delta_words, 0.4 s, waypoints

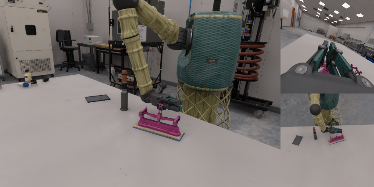R 174 304 752, 52 -10 -85, -85 -3 -52, 6. Camera 429, 1 32 95, 100 -3 0

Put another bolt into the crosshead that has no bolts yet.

R down 8 away 1 tipaway 0 close 6
